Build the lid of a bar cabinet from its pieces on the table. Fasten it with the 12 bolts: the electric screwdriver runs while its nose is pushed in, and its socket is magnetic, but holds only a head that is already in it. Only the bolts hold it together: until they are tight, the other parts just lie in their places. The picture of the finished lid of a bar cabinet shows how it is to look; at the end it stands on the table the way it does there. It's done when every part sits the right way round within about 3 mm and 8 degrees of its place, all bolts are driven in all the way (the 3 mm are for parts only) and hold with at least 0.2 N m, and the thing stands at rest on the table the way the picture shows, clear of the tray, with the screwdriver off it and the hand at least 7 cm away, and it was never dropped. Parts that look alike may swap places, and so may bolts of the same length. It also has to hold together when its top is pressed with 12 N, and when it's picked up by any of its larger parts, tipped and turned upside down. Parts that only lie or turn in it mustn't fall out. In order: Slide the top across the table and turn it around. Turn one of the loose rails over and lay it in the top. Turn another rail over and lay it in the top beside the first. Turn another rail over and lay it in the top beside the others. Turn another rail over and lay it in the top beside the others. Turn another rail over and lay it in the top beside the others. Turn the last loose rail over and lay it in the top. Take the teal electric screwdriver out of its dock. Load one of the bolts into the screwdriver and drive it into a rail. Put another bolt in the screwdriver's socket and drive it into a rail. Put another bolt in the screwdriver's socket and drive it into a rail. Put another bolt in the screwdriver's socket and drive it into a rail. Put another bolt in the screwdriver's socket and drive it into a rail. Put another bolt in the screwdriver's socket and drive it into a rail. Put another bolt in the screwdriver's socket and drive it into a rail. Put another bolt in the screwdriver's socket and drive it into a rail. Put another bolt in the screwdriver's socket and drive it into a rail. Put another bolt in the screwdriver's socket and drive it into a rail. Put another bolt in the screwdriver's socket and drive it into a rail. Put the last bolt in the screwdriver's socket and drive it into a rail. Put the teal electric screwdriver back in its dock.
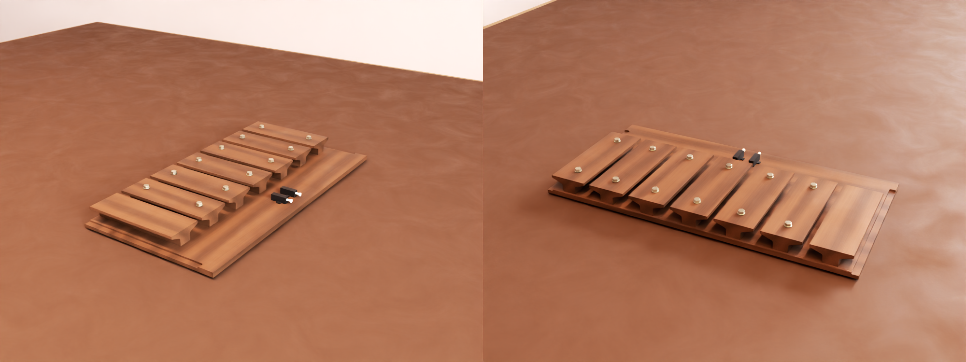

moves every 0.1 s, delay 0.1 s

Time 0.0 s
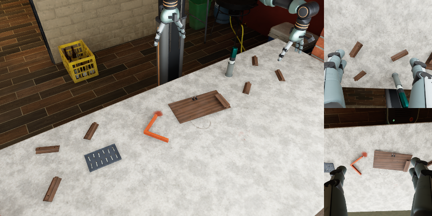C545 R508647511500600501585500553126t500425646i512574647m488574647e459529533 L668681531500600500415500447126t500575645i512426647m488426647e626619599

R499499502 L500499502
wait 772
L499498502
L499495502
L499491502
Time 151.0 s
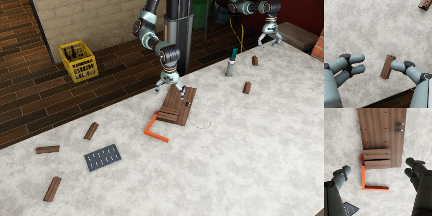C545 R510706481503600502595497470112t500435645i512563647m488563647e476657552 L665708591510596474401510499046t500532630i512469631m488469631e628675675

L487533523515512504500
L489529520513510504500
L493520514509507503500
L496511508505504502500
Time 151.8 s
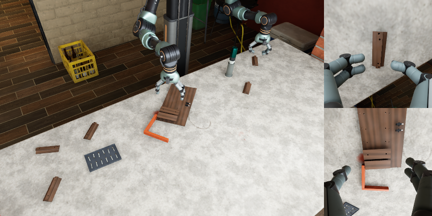C545 R510707481503600502595497470112t500435645i512563647m488563647e476657552 L658726603500600500402500522046t500532630i512469631m488469631e620678671

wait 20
L500500501
L500503501
L499506501
L499511501
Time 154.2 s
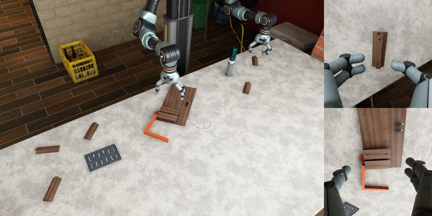C545 R510707481503600502595497470112t500435645i512563647m488563647e476657552 L658727603500600500402500521046t500532630i512469631m488469631e619678671

L500516500500500499500
L500522500
L500524501
L500522502
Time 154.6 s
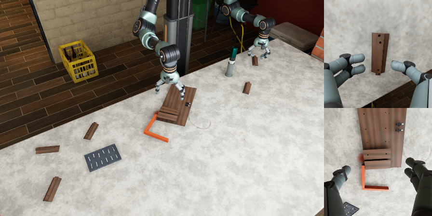C545 R510707481503600502595497470112t500435645i512563647m488563647e476657552 L658734603500600500402500521046t500532630i512469631m488469631e617678671

L501518503
L501511502
L501507501
hold
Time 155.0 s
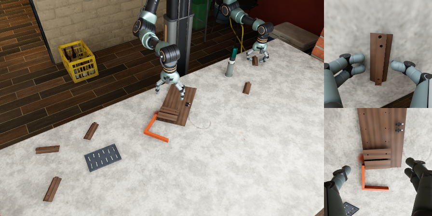C545 R510706481503600502595497470112t500435645i512563647m488563647e476657552 L658741603501600500402500522046t500532630i512469631m488469631e616678670

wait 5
L500500501
hold
L500501501
hold
hold
hold
hold
Lt500493500i500505500m500505500
hold
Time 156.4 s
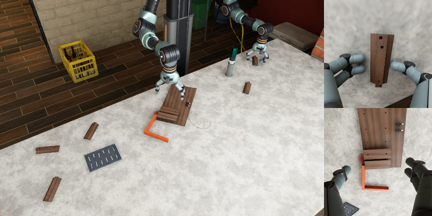C545 R510707481503600502595497470112t500435645i512563647m488563647e476657552 L658742603501600500402501521046t500532630i512469631m488469631e616679670

Lm500505500
Lt500502500i500505500m500505500
Li500505500m500505500
Li500505500m500505500
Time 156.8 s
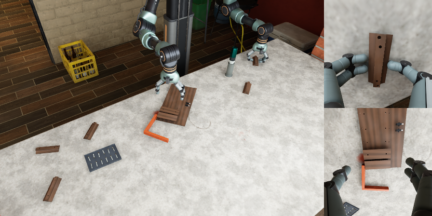C545 R510707481503600502595497470112t500435645i512563647m488563647e476657552 L658742603501600500402501521035t500526629i512474630m488474631e616679670

Li500505500m500505500
Li500505500m500505500
Li500505500m500505500
Li500502500m500502500
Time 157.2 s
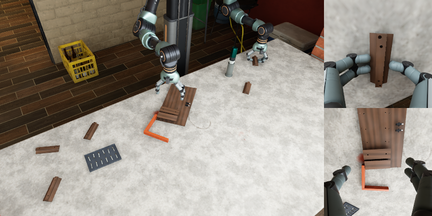C545 R510707481503600502595497470112t500435645i512563647m488563647e476657552 L658742603501600500402501521032t500529629i512479630m488480630e616679670

Lt500495499m500501499
Lt500494499i500501499
Lt500493499i500502499m500502499
Li500503499m500503499
hold
Lt500494498i500504499m500504499
Rt500497500i500503500m500503500 Lm500505499
R504498503501500499500i500504500m500504500 L500499501t500493497i500505498
R509497505502501498500 L500498501m500506498
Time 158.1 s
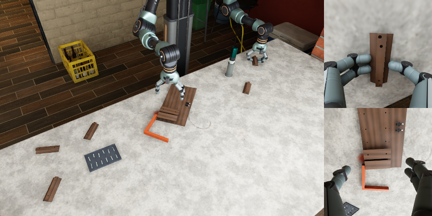C545 R510707481503600502595497470114t500433645i512565647m488565647e476657552 L658742603501600500402501521030t500527630i512480631m488480631e616679670

R518497508503503495500 L500495501t500492497i500506498
R526496511505504493500 L501492501
R535496516508506489500 L501489501t500491496i500507497m500507497
R542496519510508486500 L500487500
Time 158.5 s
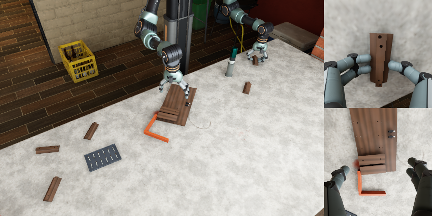C545 R518706484511599508594492466119t500432645i512567647m488567647e480659552 L658740603501600500402501521030t500527630i512480631m488480631e617678671

R545496521513510483500 L496480495499499502500t500490496m500508497
R545496521515510482500 L491473488497497505500i500508497
R547495521518511481500 L484471475494494511500
R548494520520511480500 L479473466491491516500
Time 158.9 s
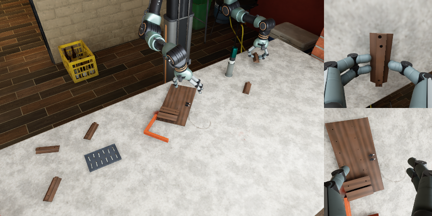C545 R538704493536590523584479450119t500432645i512567647m488567647e486661552 L656731599496600497402497519030t500527630i512480631m488480631e618678668

R549493520521511480500 L476476460489489521500
R545494520522510480500 L476480461489488525500
R546493522523510480500 L475479461489486529500
R545494522524509481500 L477479462489486530500
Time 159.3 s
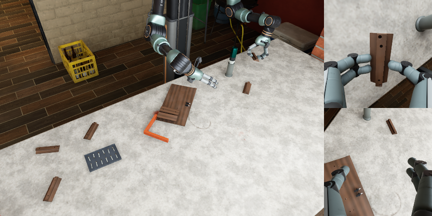C545 R558701501564566540568476431119t500432645i512567647m488567647e493663553 L645722582468593480405468506030t500527630i512480631m488481631e624677661

R545495522524507482500 L477479462490487532500
R544495521523505483500 L478481462491488533500
R545496523522504484500 L478482460492489534500
R544496524521503486500 L478483460493490534500
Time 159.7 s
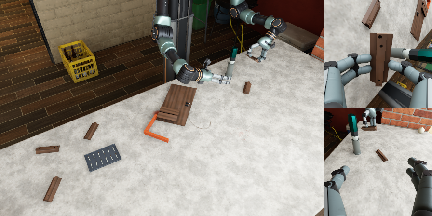C545 R575699509579536549557484419119t500432645i512567647m488567647e501664554 L636714568440571463424435497029t500527630i512480631m488481631e628676656

R543497524519502488500 L477483459494491533500
R542496522516502489500 L476483458495493533500
R538496521511501492500 L474483458496495531500
R532497518507501495500 L473482460497497527500
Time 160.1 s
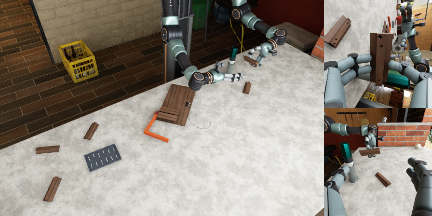C545 R594697518585507552552497415119t500432645i512567647m488567647e514665556 L626706550420533451464407496029t500527630i512480631m488481631e628673643

R522498514 L475482465498498521500
R511500509 L480484471498499515500
R503499505500500500500 L487489480499499509500
R501499502 L492493487499499505500
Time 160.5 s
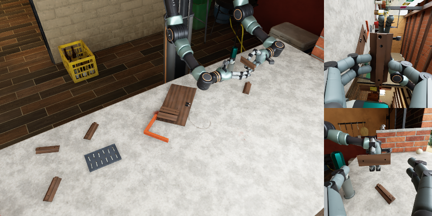C545 R604697524586500552552500414119t500432645i512567647m488567647e520666559 L616698534415503448497400499029t500527630i512480631m488481631e626667627

hold
L499499500
L500499501500500500500
hold
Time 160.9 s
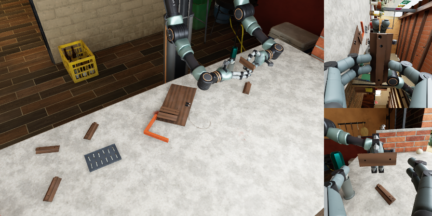C545 R604697524586500552552500414119t500432645i512567647m488567647e520666559 L615697531415500447500400500029t500527630i512480631m488481631e626666626

hold
hold
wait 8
R502498503
R505497504
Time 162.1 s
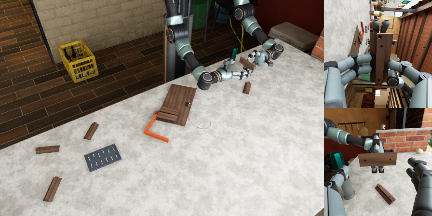C545 R604697524586500552552500414119t500432645i512567647m488567647e520666559 L615697531415500447500400500029t500527630i512480631m488481631e626666625

R511497508500500501500
R516498511
R520498513500500501500
R520498512500500501500 Lm500507497
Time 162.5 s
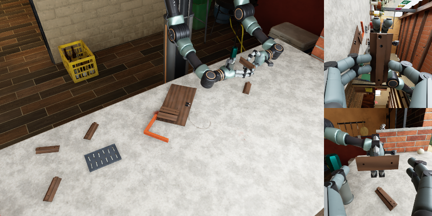C545 R609696527586501552552501414119t500432645i512567647m488567647e522666561 L615697531415500447500400500029t500527630i512480631m488481631e626666625

R515499509
R509500506
hold
R501499502
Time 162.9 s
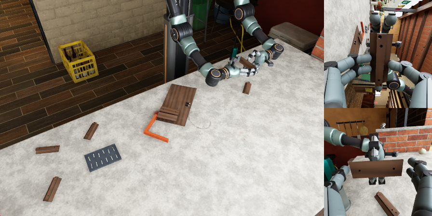C545 R615696530585501552552502415119t500432645i512567647m488567647e526666563 L615697531415500447500400500029t500527630i512480631m488481631e626666625

hold
hold
R499498501
hold
hold
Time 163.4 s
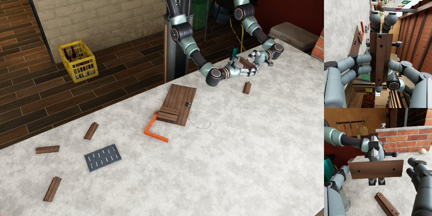C545 R615696530586501552552501414119t500432645i512567647m488567647e526666563 L615697531415500447500400500029t500527630i512480631m488481631e626666625

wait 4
Rt500507500i500495500m500495500 Lt500490495
hold
Rm500495500
Ri500496500m500495500
Rt500497500i500496500m500495500
Ri500496500m500495500
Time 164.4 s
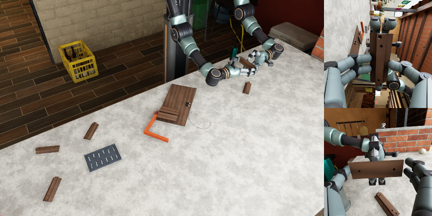C545 R615696530586501552552501414106t500436645i512559647m488558647e526666563 L615697531415500447500400500029t500527630i512480631m488481631e626666625

Ri500496500m500495500
Ri500495500m500495500
Rt500499500m500495500
Ri500495500m500495500
Ri500495500m500501500
Ri500499500m500501500
Rt500508501i500498501m500497501
hold
